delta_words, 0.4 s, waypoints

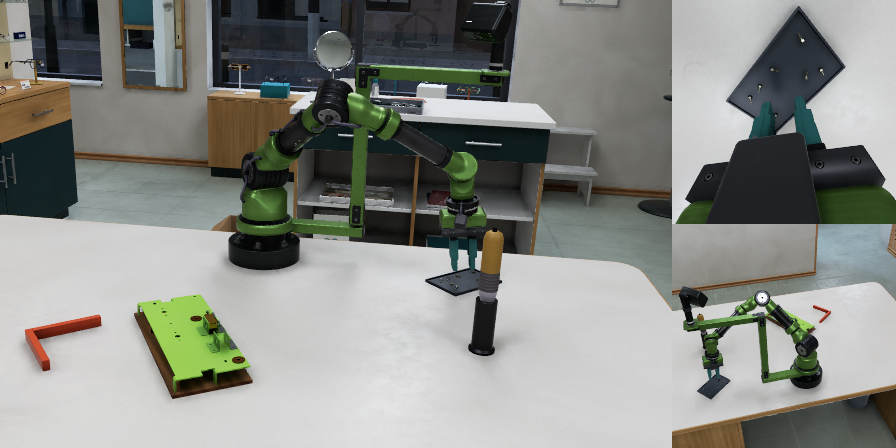R 303 558 1484, 11 99 6, 99 -11 -2, 27. Camera 612, 1 31 95, 100 -4 0

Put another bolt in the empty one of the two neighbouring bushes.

R right 42 down 8 away 52 tipnear 3 ccw 29 tipright 4
